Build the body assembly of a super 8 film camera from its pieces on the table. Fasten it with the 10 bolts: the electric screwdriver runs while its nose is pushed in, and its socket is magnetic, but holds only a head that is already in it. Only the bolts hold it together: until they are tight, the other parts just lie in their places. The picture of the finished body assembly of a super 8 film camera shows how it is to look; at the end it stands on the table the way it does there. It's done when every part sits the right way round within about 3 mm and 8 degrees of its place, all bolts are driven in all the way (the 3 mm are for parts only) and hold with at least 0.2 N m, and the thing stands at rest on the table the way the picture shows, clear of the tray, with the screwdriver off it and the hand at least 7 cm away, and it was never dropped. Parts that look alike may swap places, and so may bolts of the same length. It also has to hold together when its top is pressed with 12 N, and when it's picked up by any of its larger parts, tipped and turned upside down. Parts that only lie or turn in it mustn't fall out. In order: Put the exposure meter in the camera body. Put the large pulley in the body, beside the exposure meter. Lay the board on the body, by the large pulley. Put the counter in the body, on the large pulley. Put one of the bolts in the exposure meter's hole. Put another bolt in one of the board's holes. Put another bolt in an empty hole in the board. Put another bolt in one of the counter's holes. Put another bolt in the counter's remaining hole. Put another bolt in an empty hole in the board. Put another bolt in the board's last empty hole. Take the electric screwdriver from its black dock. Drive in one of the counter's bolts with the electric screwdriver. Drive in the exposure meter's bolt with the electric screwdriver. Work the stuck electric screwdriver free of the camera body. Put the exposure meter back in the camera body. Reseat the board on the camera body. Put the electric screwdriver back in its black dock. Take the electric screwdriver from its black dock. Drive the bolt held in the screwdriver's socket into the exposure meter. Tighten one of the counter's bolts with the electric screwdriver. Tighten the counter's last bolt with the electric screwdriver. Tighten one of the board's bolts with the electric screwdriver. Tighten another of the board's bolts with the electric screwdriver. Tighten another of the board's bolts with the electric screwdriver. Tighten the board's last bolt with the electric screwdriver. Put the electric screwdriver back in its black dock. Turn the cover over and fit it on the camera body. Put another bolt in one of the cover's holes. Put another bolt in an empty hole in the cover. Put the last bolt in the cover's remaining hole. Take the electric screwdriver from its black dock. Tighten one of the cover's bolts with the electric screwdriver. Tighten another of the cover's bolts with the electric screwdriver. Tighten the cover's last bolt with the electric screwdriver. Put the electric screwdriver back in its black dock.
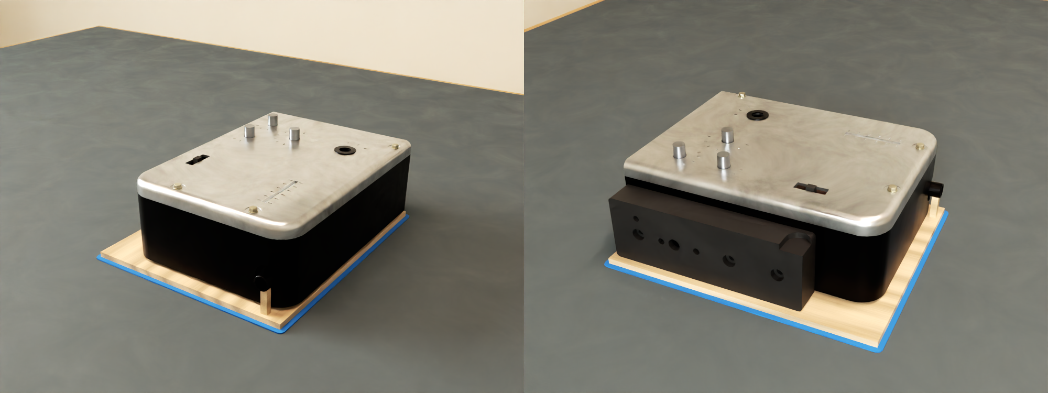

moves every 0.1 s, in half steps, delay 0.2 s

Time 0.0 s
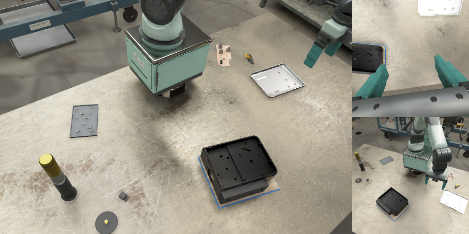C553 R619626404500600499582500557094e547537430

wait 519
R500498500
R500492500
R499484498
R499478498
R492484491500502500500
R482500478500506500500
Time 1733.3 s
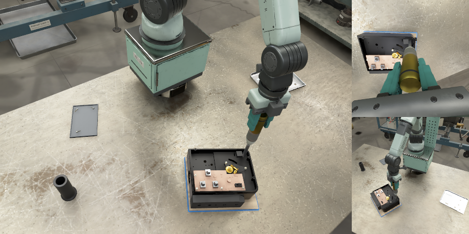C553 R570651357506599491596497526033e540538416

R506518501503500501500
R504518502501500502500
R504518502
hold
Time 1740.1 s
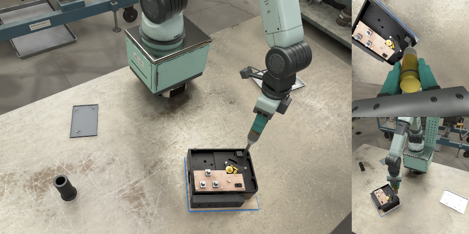C553 R572651357505600493557503582033e536538412

hold
hold
hold
hold
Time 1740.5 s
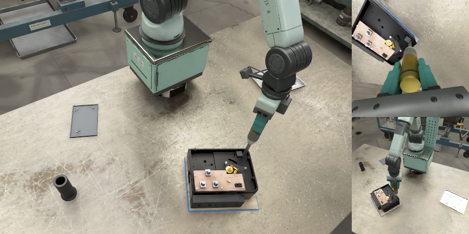C553 R572651357505600493557503582033e536538412

hold
hold
hold
hold
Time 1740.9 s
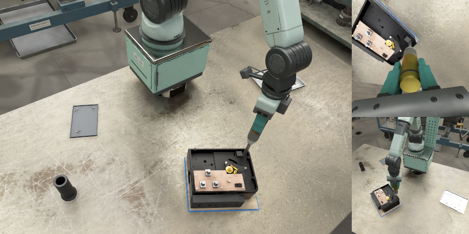C553 R572651357505600493557503582033e536538412

hold
hold
hold
hold
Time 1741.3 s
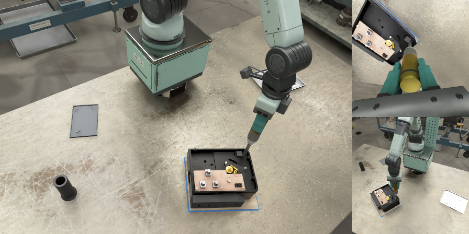C553 R572651357505600493557503582033e536538412

hold
hold
hold
hold
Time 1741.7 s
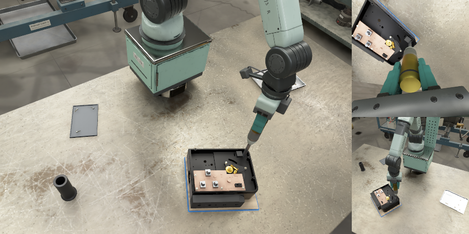C553 R572651357505600493557503582033e536538412

hold
hold
hold
hold
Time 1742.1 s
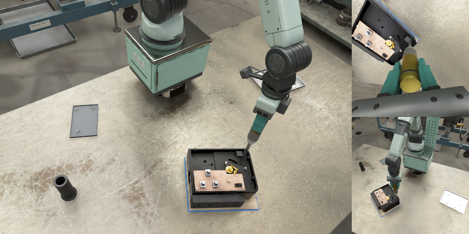C553 R572651357505600493557503582033e536538412

hold
hold
hold
hold
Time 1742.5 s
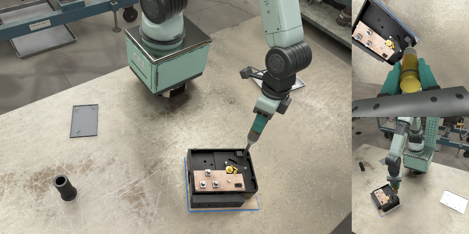C553 R572651357505600493557503582033e536538412

hold
hold
hold
hold
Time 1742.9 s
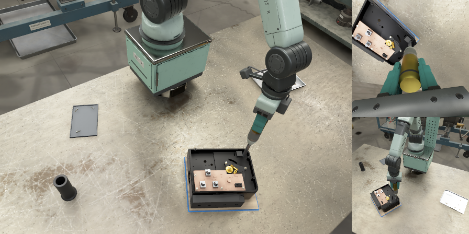C553 R572651357505600493557503582033e536538412

hold
hold
hold
hold
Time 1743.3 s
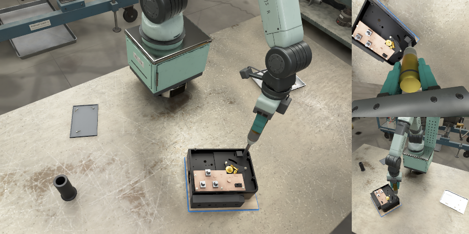C553 R572651357505600493557503582033e536538412

hold
R497518499504500502500
R496518498506500501500
R494518499
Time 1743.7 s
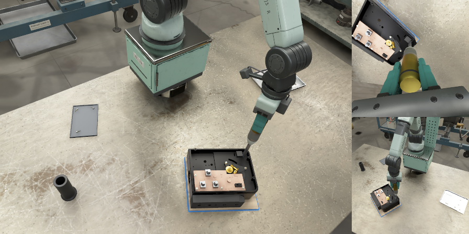C553 R572651357505600493557503582033e536538412

R496518498506500501500
R497518499
hold
hold
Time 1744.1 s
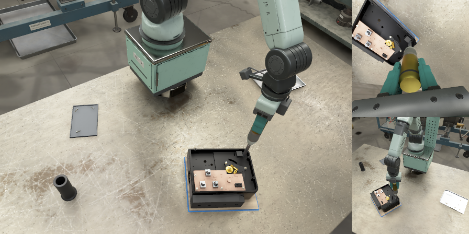C553 R572651356505600494557502582033e536538411

hold
hold
hold
hold
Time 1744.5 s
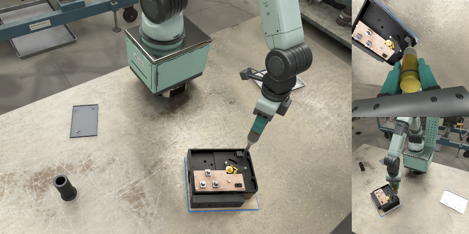C553 R572651356505600495557502582033e536538411

hold
hold
hold
hold
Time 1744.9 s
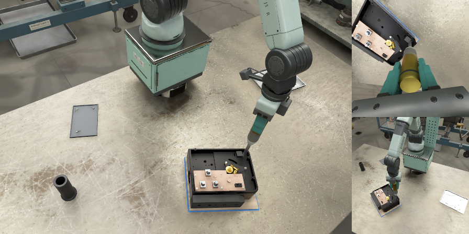C553 R572651356505600494557502582033e536538411

hold
hold
hold
R494518499506500501500
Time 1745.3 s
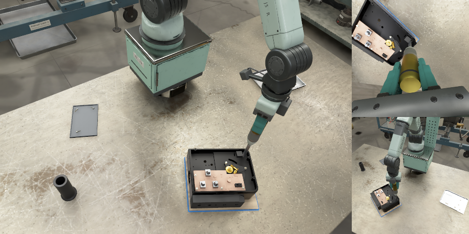C553 R572651356505600494557502582033e536538411

R493518497506500499500
R493518497508502497500
hold
R496518498507500500500
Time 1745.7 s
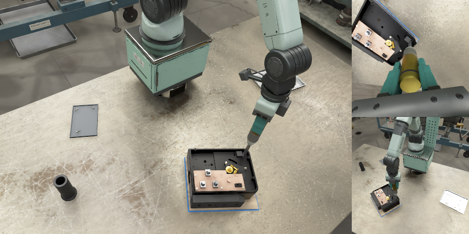C553 R571651356506600495557500582033e535538410

hold
hold
hold
hold
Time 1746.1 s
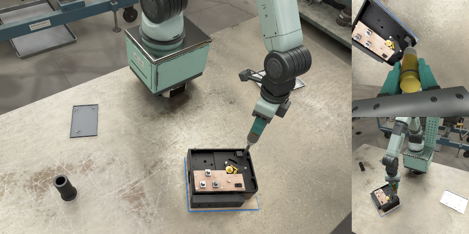C553 R571651356506600497557499582033e535538410

hold
hold
hold
hold
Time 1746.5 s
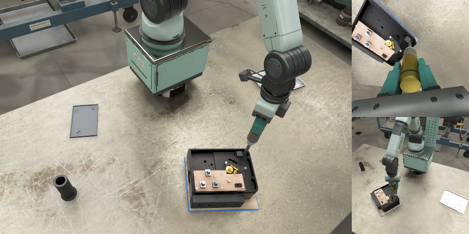C553 R571651356506600496557499582033e535538410

hold
hold
hold
hold
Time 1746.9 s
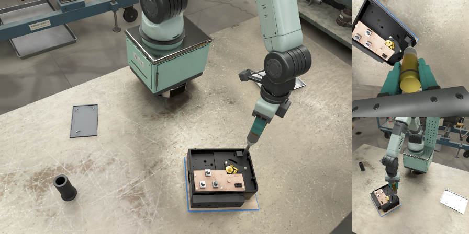C553 R571651356506600497557499582033e535538410

hold
R496520500506500499500
R494520499
R496520498509500499500
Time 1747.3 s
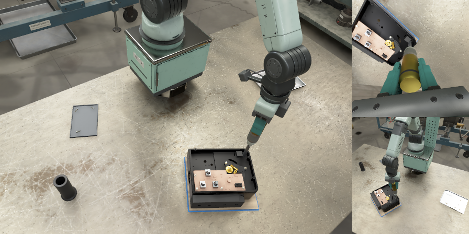C553 R571651356506600496557499582033e535538410

R496520498
hold
hold
hold
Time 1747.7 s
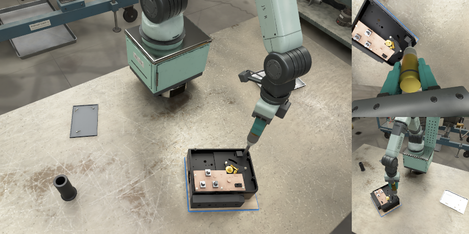C553 R571651355507600497557498582033e535539409

hold
hold
hold
hold
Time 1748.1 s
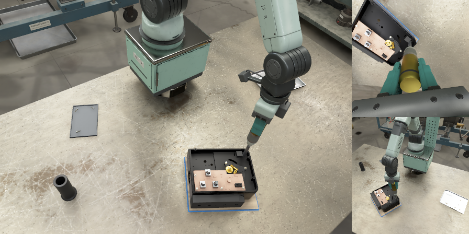C553 R571651355507600497557498582033e535539409

hold
hold
hold
hold
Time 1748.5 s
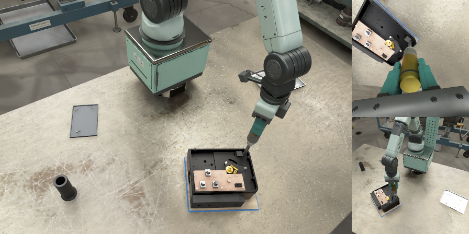C553 R571651355507600498557498582033e535539409

hold
hold
hold
R494520499508500497500
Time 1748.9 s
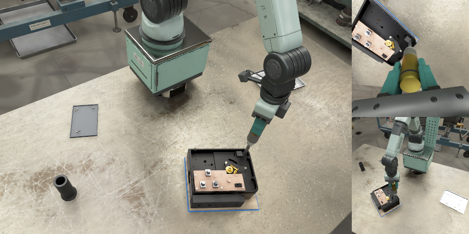C553 R571651355507600497557498582033e535539409

R493520500
R492520498
R492520498508502497500
hold
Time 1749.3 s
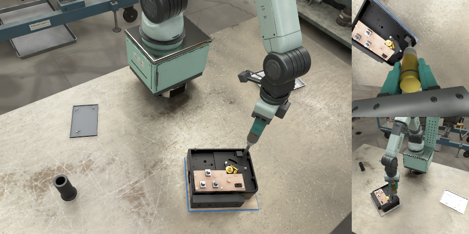C553 R571651355507600498557498582033e534539409

R493520497508500497500
hold
hold
hold
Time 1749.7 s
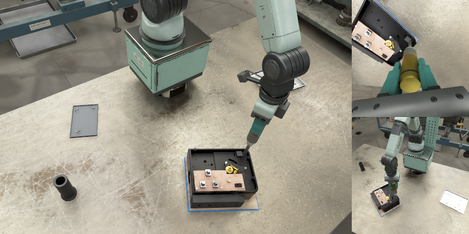C553 R570651355508600498557498582033e534538409

hold
hold
hold
hold
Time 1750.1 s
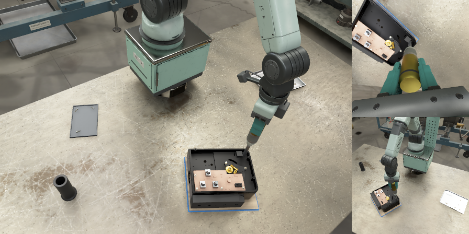C553 R570651355508600498557497582033e534539409

hold
hold
hold
hold
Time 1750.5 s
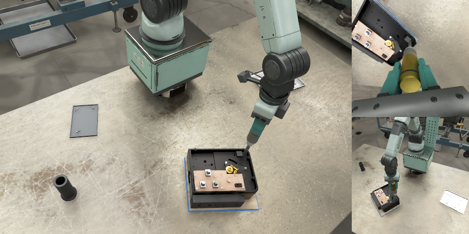C553 R570651355508600498557497582033e534539409

hold
R493520500
R494520501505500497500
R492520503504500495500
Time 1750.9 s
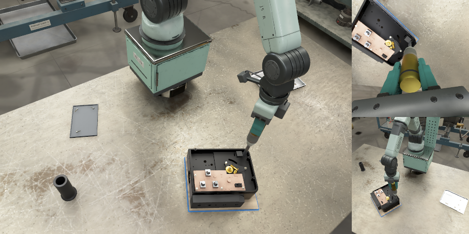C553 R570651355508600498557497582033e534539408

hold
R494518501505502497500
hold
R494518499505500497500
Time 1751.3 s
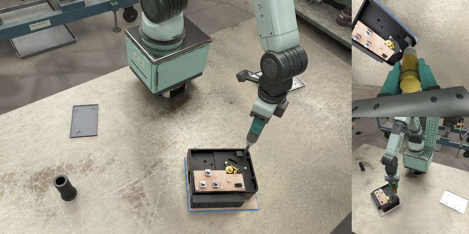C553 R570651355508600497557498582033e534538409

hold
hold
hold
hold
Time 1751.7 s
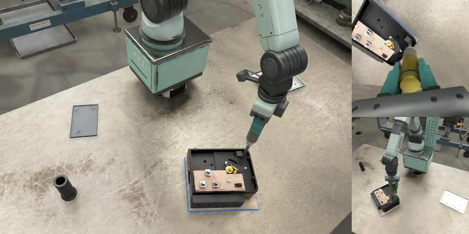C553 R570651356508600496557498582033e534538409

hold
hold
hold
hold
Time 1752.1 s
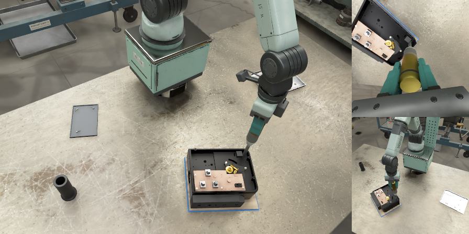C553 R570651356508600496557498582033e534538409

hold
hold
hold
R493520497507500496500
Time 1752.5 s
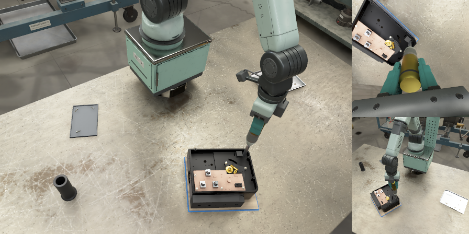C553 R570651356508600496557498582033e534538409

R491520496
R491520496507500493500
R490520495
hold
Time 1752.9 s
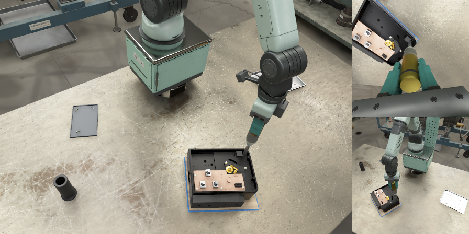C553 R570651355509600497557498582033e533538409

R491520496507502493500
hold
hold
hold
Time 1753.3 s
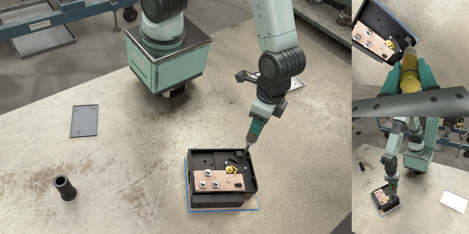C553 R570651355510599497557497582033e533538409

hold
hold
hold
hold
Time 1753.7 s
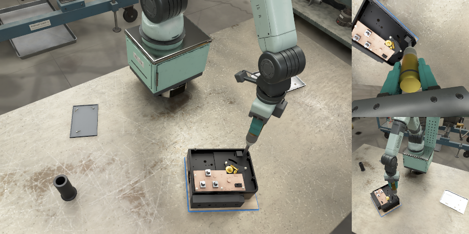C553 R570651355510599497557497582033e533538409

hold
hold
hold
hold
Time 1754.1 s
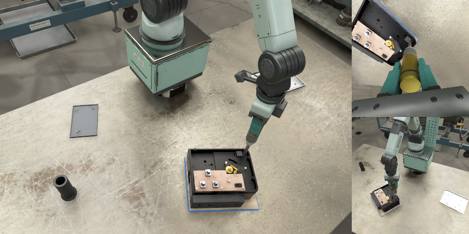C553 R570651355510599497557497582033e533538409

hold
R492520495508500495500
R494520494510500496500
hold
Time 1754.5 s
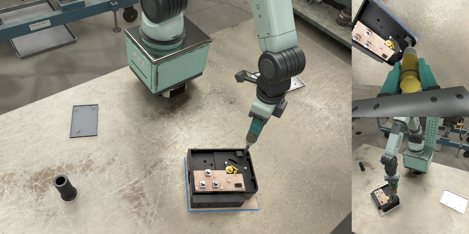C553 R570651355510599497557497582033e533538409

R494520494512502497500
R494518494
hold
hold
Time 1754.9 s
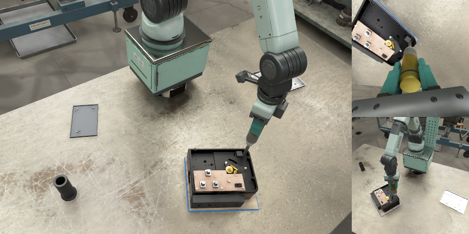C553 R570651355509600498557496582033e533538408

hold
hold
hold
hold
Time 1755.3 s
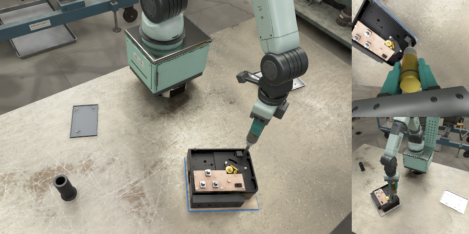C553 R570651355509600498557497582033e533538408

hold
hold
hold
hold
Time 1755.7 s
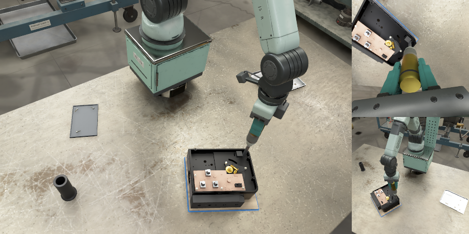C553 R570651355509600498557496582033e533538408

hold
hold
hold
hold
